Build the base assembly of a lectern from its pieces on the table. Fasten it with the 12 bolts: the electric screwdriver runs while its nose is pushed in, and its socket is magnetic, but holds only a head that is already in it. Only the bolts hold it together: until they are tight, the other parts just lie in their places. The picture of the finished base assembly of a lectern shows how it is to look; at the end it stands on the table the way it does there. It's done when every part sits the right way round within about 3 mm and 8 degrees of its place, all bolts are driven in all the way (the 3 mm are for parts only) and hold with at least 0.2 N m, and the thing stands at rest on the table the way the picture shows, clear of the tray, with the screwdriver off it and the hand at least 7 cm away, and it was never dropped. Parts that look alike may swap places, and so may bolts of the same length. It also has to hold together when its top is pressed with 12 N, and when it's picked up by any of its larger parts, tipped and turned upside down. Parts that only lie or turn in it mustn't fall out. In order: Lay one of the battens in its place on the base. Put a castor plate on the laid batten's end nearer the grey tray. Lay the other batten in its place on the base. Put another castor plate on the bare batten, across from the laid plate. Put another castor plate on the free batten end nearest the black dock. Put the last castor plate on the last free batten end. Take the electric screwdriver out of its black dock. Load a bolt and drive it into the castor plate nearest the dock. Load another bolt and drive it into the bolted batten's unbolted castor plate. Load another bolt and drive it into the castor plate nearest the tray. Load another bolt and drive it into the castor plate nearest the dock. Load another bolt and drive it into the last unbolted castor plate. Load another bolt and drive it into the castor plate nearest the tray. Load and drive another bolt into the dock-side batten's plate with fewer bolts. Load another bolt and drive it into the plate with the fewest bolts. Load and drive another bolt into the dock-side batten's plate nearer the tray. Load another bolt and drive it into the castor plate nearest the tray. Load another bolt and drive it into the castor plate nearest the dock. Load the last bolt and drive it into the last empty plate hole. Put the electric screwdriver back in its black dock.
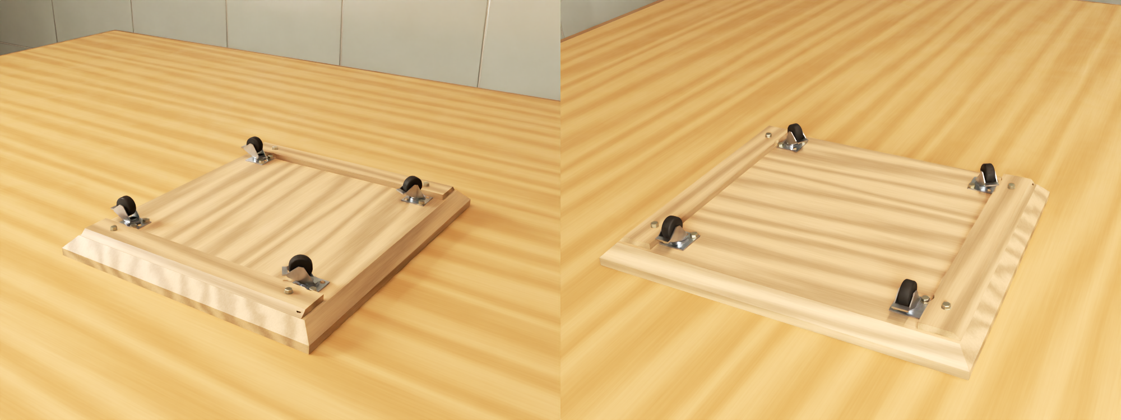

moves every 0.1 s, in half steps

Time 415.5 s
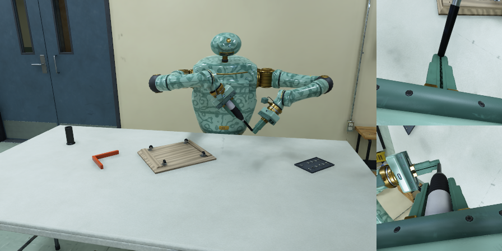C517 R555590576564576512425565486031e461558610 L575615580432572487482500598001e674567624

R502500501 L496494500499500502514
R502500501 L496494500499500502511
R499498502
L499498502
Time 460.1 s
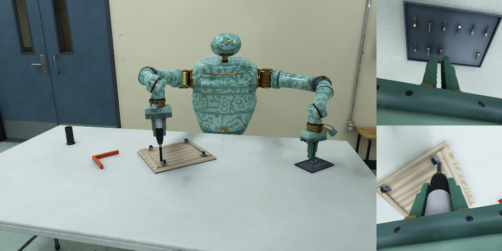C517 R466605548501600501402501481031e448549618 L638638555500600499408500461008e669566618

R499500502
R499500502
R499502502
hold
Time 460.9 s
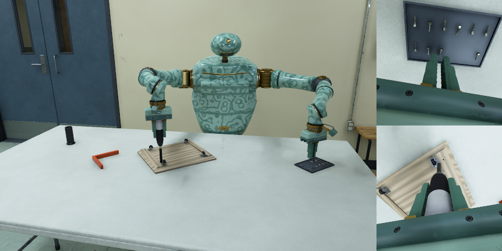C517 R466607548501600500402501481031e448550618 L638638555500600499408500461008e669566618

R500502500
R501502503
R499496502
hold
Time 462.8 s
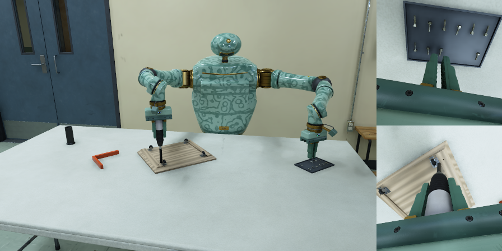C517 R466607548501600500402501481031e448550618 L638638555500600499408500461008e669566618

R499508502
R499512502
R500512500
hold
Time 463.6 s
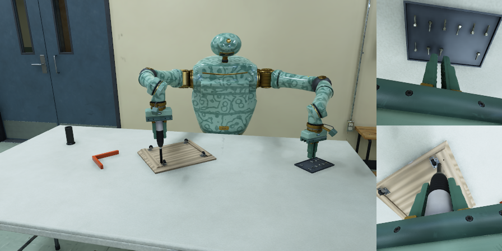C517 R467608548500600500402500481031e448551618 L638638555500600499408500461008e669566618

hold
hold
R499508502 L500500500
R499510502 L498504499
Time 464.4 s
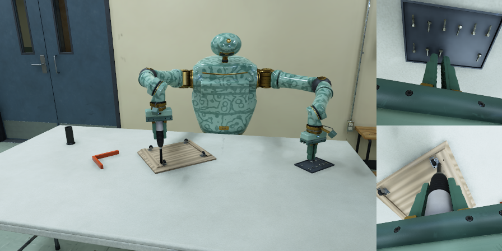C517 R467609548500600500402500481031e448551618 L637640555500600499408500461008e668567618

R499510502 L500510500
R499510502 L500508500
L500506500
L500506500
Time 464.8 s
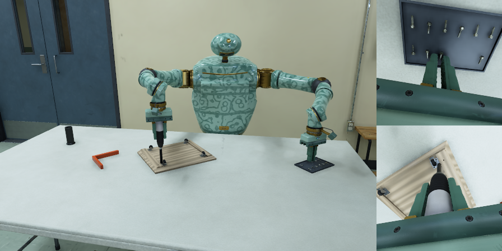C517 R467609548500600500402500481031e447551618 L638642555500600499408500461008e668568618

R500512500 L500506500
L498504499
L498504499
L497504501
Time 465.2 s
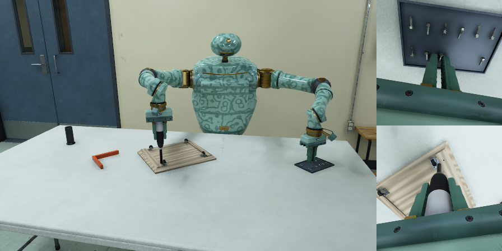C517 R467609548500600500402500481031e448551618 L638643555500600499408500461008e668569618

L500500500
hold
hold
hold
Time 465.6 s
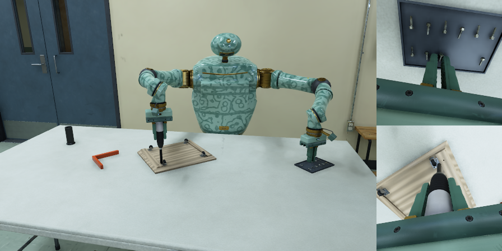C517 R467609548500600500402500481031e448551618 L638643555500600499408500461008e668569618

hold
hold
R497510501
L497500501
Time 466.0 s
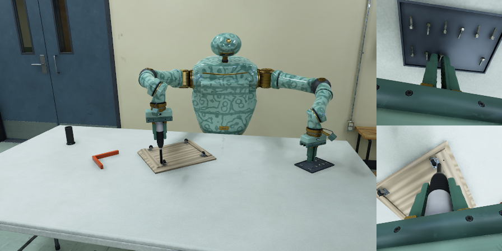C517 R467609548500600500402500481031e448552618 L638643555500600499408500461008e668569618

L497500501500498500491
R500512500
hold
hold
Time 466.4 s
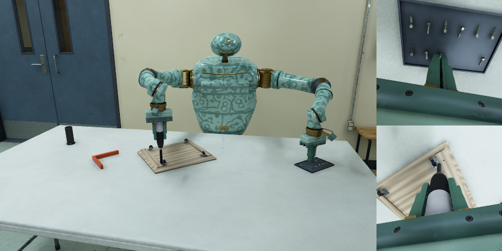C517 R467609548500600500402500481031e448552618 L637643555500600499408500460001e668569618

hold
hold
hold
hold
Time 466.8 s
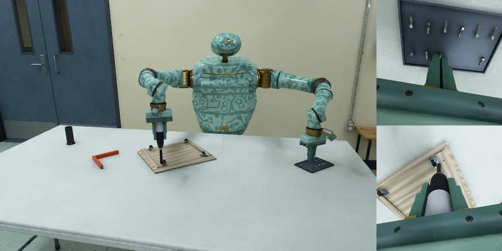C517 R467610548500600500402500481031e448552618 L637643555500600499408500460001e668569618

R497512501
hold
hold
hold
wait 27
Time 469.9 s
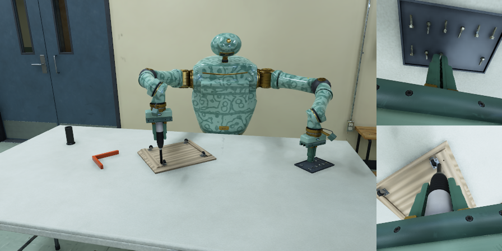C517 R467610548500600500402500481031e447552618 L637643555500600499408500460001e668569618

hold
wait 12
R500506500
R498474499 L500494500
R498436499 L500488500500502500500
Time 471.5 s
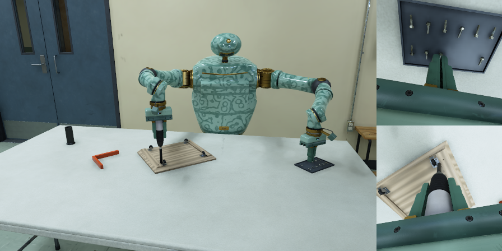C517 R466606548500600501402500481031e448551618 L637643555500600499408500460001e668569618

R504430500499500497500 L493476502499506502500
R517444506500500496500 L486466503498512506500
R535462509502500490500 L469458503497522509500
R554468509502500484500 L451452505495534513500
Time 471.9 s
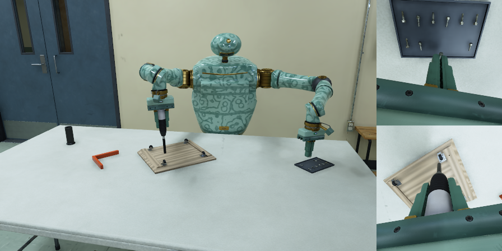C517 R472595549506600501402506481031e449545618 L632635555495600498404495472001e669566618

R576474513505500476500 L428450510490548520500
R594478518505500470500 L412456514487560525500
R608482521505500468500 L396466515481568527500
R613484523506500466500 L387478516479572528500
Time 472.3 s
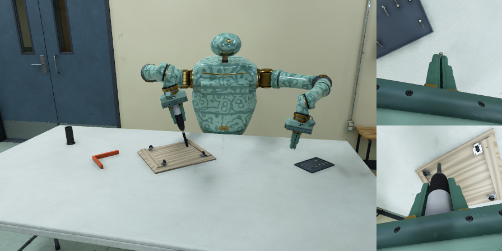C517 R492591553527596505405527482031e451546617 L613627558476597493404478518001e669565619

R617486524505500463500 L383486516475572527500
R617486524506500462500 L382492518469572527500
R612488520507500464500 L385494517464570527500
R604490517506500466500 L386494515462568528500e480522484
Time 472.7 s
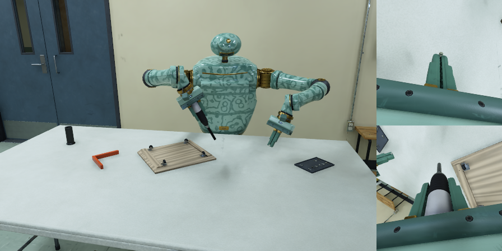C517 R516588558550586510416551484031e452552615 L588625560454588489432474569001e666569616

R593496515504502472500 L386492515458564527500
R575500511502502477500 L387488518457558525500
R557504508502500484500 L400488516461550520500
R538508506502500490500 L419488511466542517500
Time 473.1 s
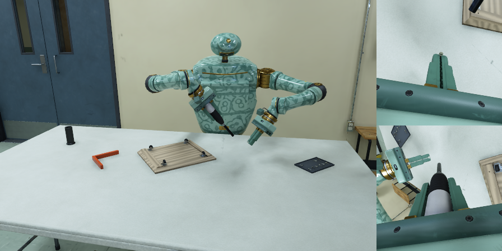C517 R531589560562577511424563486031e456559612 L566623563437577487470491595001e660574611

R520508503 L442490506475530514500
R509504503 L462492505483518511500
L482496504490510505500
hold
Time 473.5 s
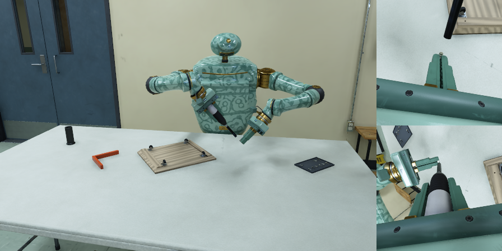C517 R533590560563577512425564486031e456560612 L559622564431572487482500598001e657577609

hold
hold
L499498502
R499498502501500498500
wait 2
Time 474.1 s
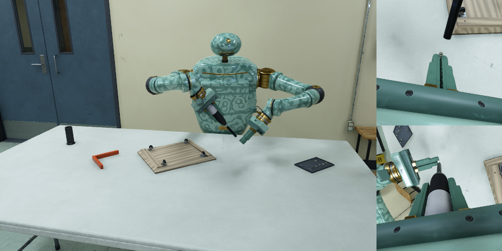C517 R533590560564576512425565486031e456561612 L559621564431572487482501598001e657577609

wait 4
R502498501
R506500500
R508502501
R510504502
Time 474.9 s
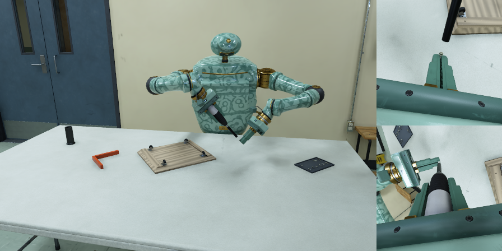C517 R534591560564576512425565486031e457561611 L559622564431572487482501598001e657577609

R509506503
R508506503
R508506503
R508506503
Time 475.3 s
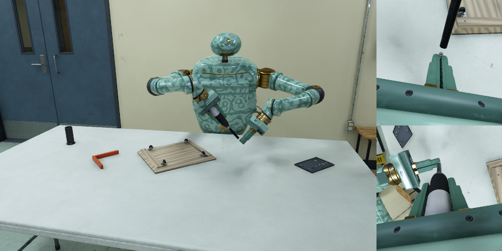C517 R536593560564576512425565486031e458562611 L559621564431572487482501598001e657577609

R508506503
R505506504
R503504503
R503502503
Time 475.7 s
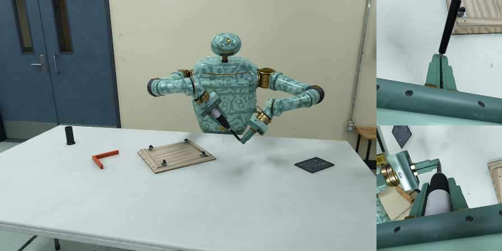C517 R537595560564576512425565486031e458563611 L559622564431572487482501598001e657577609

R503500503
R503500503
R503500503
R505502504
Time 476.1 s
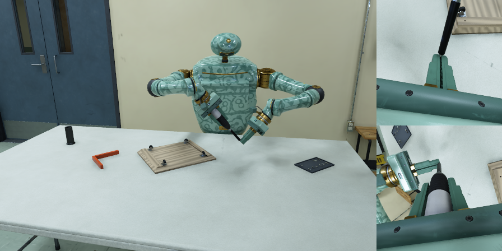C517 R537595561563576511425565486031e458563611 L559622564432572487482500598001e657577609

R499496502
L499496502
hold
R501498503
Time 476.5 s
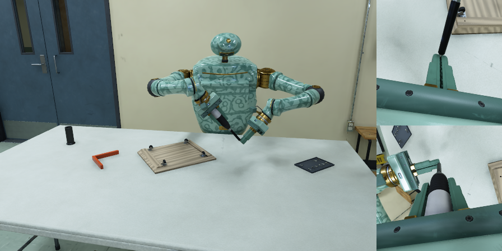C517 R537595561564576512425565486031e458563611 L559622564431572487482501598001e657577609

hold
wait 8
R499500504
hold
hold
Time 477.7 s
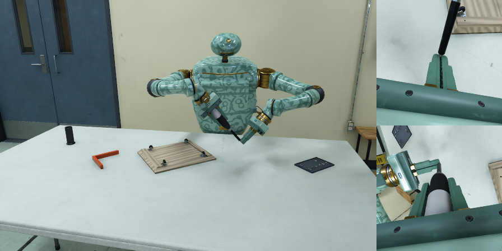C517 R537595561564576511425565486031e458564611 L559622564431572487482500598001e657577609

hold
R501498503
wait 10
R501500503
R503504503
R505506504
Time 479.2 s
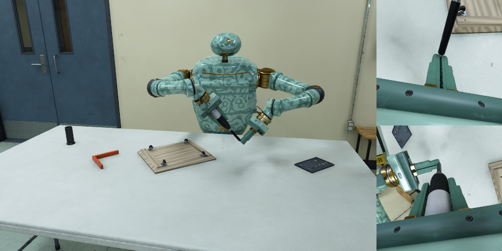C517 R537596561564576511425565486031e458564611 L559622564432572488482500598001e657577609

R507506505
R508506503
R507508505
R507508505
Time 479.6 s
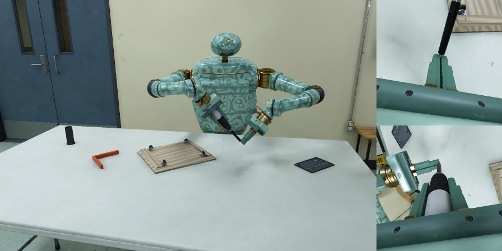C517 R538596561564576511425565486031e458564611 L559622564432572488482500598001e657577609

R507508505
hold
hold
hold
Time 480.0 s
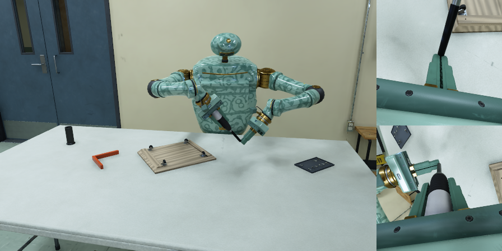C517 R538597561564576511425565486031e458565611 L559622564432572488482500598001e657577609

hold
hold
hold
hold
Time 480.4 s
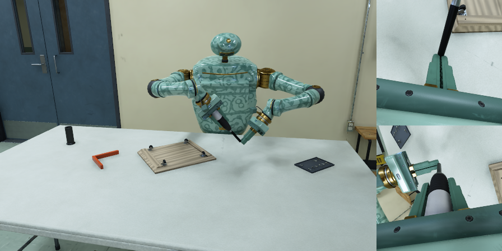C517 R538597561564576511425565486031e458565611 L559622564432572488482500598001e657577609

hold
hold
hold
hold
